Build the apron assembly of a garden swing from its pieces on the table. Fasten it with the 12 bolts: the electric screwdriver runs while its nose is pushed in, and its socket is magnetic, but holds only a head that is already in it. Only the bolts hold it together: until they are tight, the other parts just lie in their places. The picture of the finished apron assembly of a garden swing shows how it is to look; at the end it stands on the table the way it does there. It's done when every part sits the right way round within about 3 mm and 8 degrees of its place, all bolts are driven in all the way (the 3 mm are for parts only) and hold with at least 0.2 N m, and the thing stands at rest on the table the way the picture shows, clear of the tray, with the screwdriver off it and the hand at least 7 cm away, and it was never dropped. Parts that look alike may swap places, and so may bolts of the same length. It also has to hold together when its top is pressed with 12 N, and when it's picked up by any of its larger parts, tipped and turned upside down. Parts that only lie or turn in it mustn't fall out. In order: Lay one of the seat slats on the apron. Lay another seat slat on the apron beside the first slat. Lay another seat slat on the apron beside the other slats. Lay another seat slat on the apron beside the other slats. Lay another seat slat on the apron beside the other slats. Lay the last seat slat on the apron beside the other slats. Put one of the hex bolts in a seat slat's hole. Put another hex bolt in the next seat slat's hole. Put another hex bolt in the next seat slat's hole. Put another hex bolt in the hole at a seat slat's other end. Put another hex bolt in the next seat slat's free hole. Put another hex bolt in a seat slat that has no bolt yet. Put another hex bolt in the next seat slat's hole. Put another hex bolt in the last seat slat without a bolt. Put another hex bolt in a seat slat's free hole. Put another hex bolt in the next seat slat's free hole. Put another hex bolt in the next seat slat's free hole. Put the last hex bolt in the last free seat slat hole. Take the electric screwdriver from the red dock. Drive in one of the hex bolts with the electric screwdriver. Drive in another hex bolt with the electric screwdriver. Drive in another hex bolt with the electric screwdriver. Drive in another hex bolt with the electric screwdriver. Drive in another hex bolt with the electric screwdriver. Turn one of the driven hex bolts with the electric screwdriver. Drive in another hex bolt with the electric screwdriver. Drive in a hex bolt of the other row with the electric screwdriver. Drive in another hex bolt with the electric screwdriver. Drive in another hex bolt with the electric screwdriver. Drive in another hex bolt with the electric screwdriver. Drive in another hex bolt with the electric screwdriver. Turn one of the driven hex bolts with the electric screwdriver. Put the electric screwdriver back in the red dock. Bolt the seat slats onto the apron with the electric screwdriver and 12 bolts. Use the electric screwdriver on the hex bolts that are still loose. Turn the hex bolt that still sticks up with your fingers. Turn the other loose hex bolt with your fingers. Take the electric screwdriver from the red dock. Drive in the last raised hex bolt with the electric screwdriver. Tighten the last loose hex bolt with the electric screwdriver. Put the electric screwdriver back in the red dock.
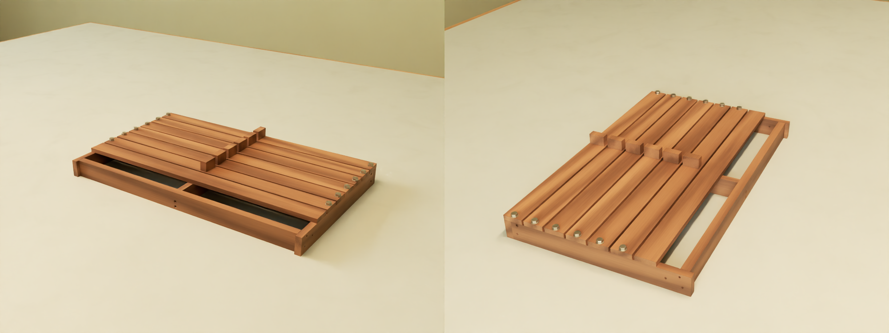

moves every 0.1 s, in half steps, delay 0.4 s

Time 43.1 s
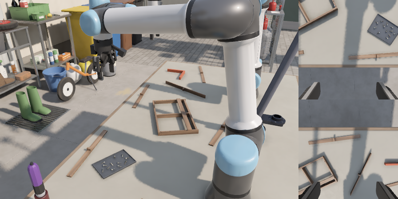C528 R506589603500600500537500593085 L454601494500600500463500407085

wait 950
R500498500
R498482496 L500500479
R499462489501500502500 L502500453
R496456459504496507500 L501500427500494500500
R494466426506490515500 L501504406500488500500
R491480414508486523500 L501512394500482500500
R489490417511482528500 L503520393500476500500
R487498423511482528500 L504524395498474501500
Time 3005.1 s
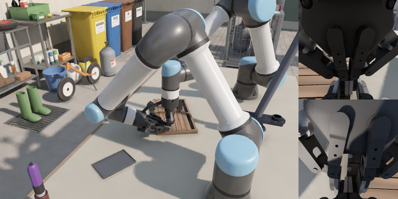C528 R521662489500600501487499599000 L519662489594534504504500400024

hold
hold
hold
hold
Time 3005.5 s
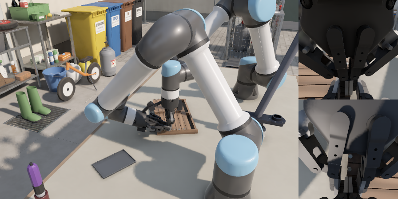C528 R521662489500600501487499599000 L519662489594534504504500400024

hold
hold
hold
hold
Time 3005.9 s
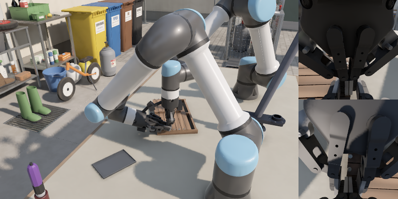C528 R521662489500600501487499599000 L519662489594534504504500400024

hold
hold
hold
hold
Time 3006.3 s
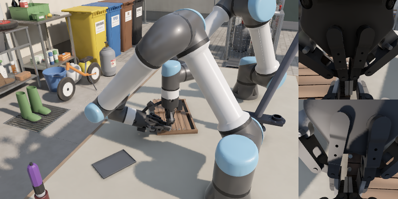C528 R521662489500600501487499599000 L519662489594534504504500400024

hold
hold
hold
hold
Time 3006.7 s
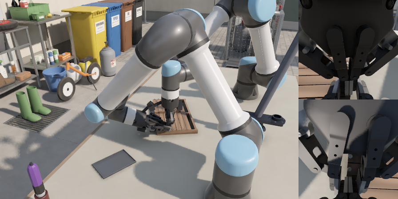C528 R521662489500600501487499599000 L519662489594534503504500400024

hold
hold
hold
hold
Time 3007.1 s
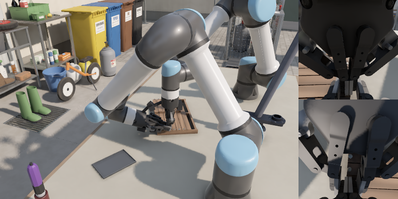C528 R521662489500600501487499599000 L519662489594534503504500400024

hold
hold
hold
hold
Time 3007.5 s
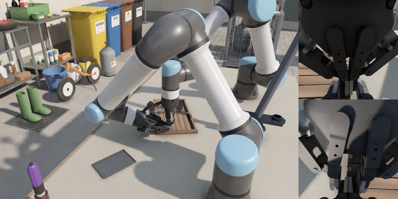C528 R521662489499600501487499599000 L519662489594534503504500400024

hold
hold
hold
hold
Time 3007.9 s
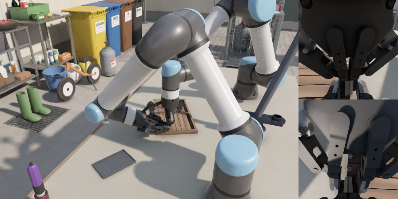C528 R521662489499600501487499599000 L519662489594534503504500400024

hold
hold
hold
hold
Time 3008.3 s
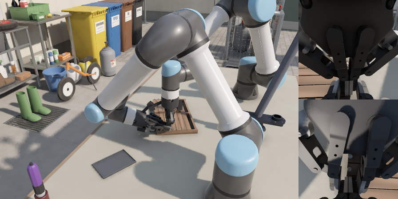C528 R521662489499600501487499599000 L519662489594534503504500400025

L501504502500500500529
hold
hold
hold
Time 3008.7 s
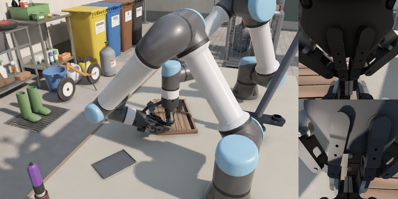C528 R521662489499600501487499599000 L519662489594534503504500400025

hold
hold
hold
hold
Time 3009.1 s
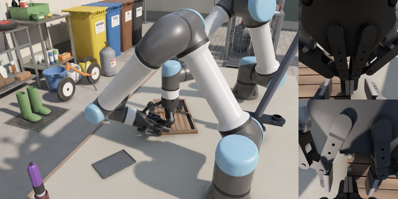C528 R521662489500600501486499599000 L519662489594534504504500400054

hold
hold
hold
hold
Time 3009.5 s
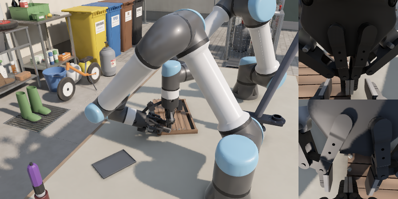C528 R521662489499600501486499599000 L519662489594534503504500400054

hold
hold
hold
R505538502
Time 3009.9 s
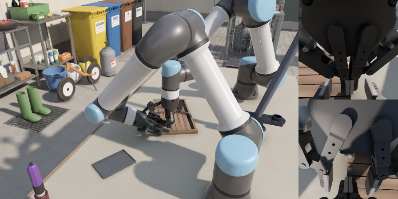C528 R521662489499600501486499599000 L519662489594534503504500400054

R505530502
R505520502
R504512500
R504508500
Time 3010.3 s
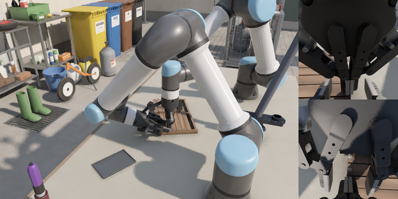C528 R521662489499600501486499599000 L519662489594534503504500400054

R504506500
R503506501
R503504501
hold
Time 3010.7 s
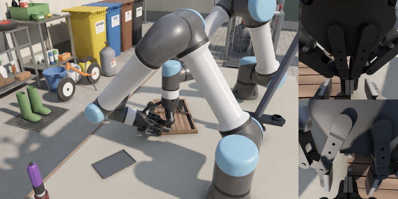C528 R521662489499600501486499599000 L519662489594534503504500400054

hold
hold
R500500500
hold
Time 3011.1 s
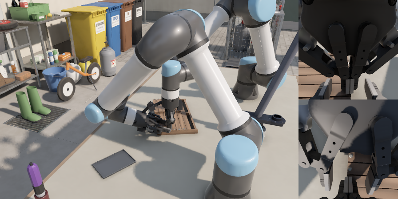C528 R521662489500600501486499599000 L519662489594534503504500400054

hold
hold
hold
hold
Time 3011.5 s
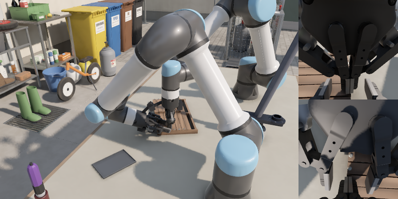C528 R521662489500600501486499599000 L519662489594534503504500400054

hold
hold
hold
hold
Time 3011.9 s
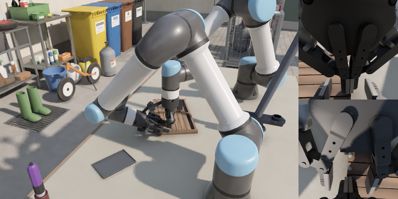C528 R521662489500600501486499599000 L519662489594534503504500400054

hold
R500498500500500500514
R500498500500500500510
hold
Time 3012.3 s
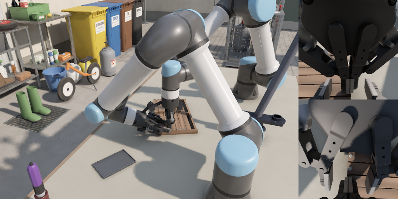C528 R521662489500600501486499599000 L519662489594534503504500400054

hold
hold
hold
R500498500
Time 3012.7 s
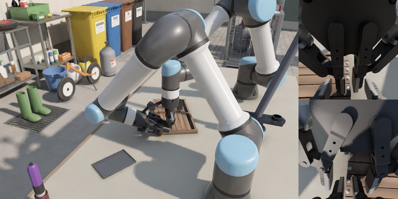C528 R521662489500600501486499599010 L519662489594534503504500400054

hold
hold
hold
hold
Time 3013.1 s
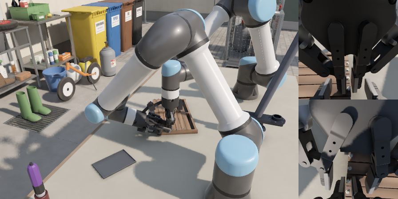C528 R521662489500600501486499599010 L519662489594534503504500400054

hold
hold
hold
hold
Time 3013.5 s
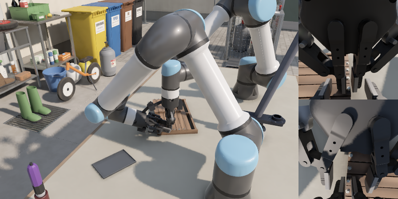C528 R521662489500600501486499599010 L519662489594534503504500400054

hold
hold
hold
hold
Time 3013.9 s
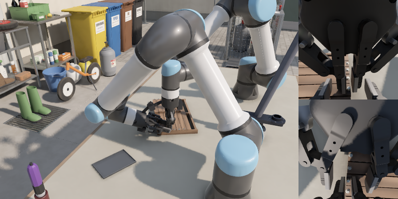C528 R521662489500600501486499599010 L519662489594534503504500400054

hold
hold
hold
hold
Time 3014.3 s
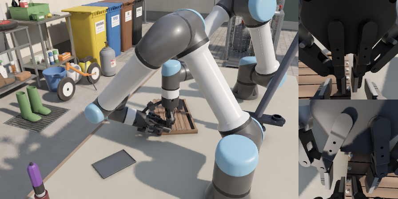C528 R521662489500600501486499599010 L519662489594534503504500400054

hold
hold
hold
hold
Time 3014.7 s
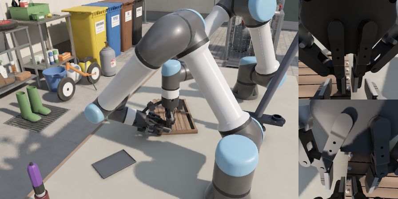C528 R521662489500600501486499599010 L519662489594534503504500400054

hold
hold
hold
hold
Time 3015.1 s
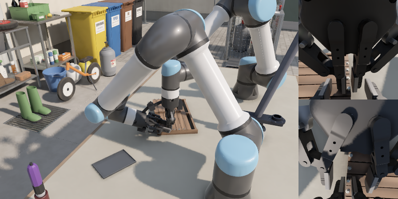C528 R521662489500600501486499599010 L519662489594534503504500400054

hold
hold
hold
hold
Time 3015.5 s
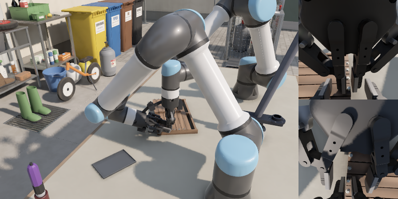C528 R521662489500600501486499599010 L519662489594534503504500400054

hold
hold
hold
hold
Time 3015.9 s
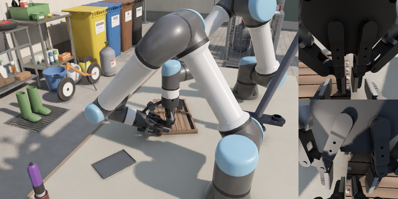C528 R521662489500600501486499599010 L519662489594534503504500400054

hold
hold
hold
hold
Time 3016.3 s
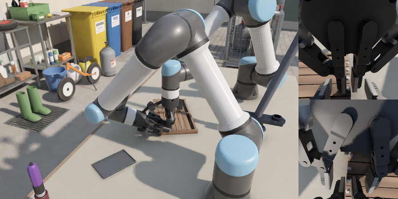C528 R521662489500600501486499599010 L519662489594534503504500400054

hold
hold
hold
hold
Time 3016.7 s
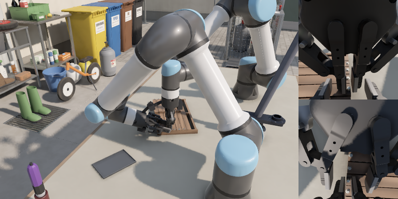C528 R521662489500600501486499599010 L519662489594534503504500400054

hold
hold
hold
R500500500500508500500
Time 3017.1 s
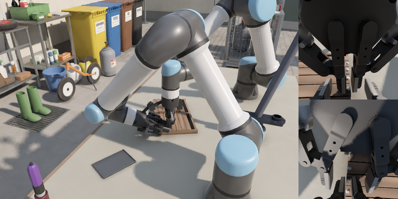C528 R521662489500600501486499599010 L519662489594534503504500400054

R500500500500520500500
R500500500500526500500
R500500500500524500500
R500502500500516500500
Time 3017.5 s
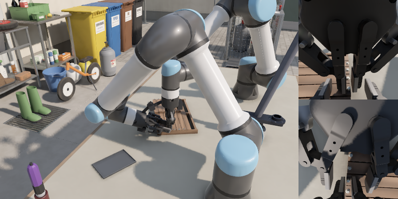C528 R521662489500600501488499599010 L519662489594534503504500400054

R500504500
R500506500
R500504500
hold
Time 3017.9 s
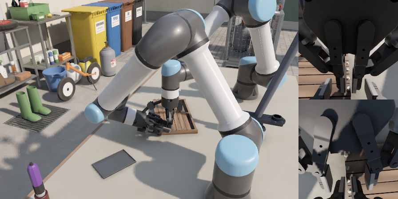C528 R521662489500600501505499600010 L519662489594534503504500400054

R500500500
hold
hold
hold
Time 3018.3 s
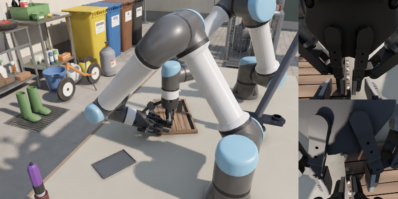C528 R521663489500600501505499600010 L519662489594534503504500400054

hold
hold
hold
hold
